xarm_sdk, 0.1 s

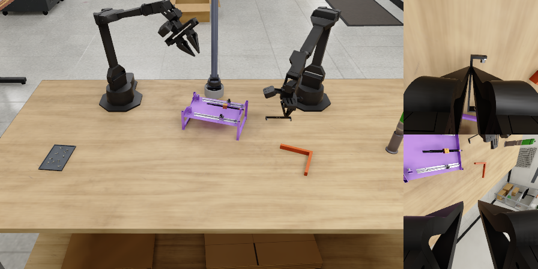R 300 -84 375, 42 55 -73, 20 72 66, 22. L 273 311 58, 1 -3 -100, 100 0 1, 2. Camera 1519 -42 956, -78 -1 -63, -1 100 -1
right.set_servo_cartesian([299.9, -83.8, 375.3, 137.6, 11.1, 154.6])
right.set_gripper_position(281)
left.set_servo_cartesian([273.4, 310.8, 57.8, 179.4, 1.6, 89.8])
left.set_gripper_position(29)

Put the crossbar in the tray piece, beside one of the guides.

left.set_servo_cartesian([280.2, 293.4, 78.8, 180.0, 4.1, 93.0])
left.set_gripper_position(0)
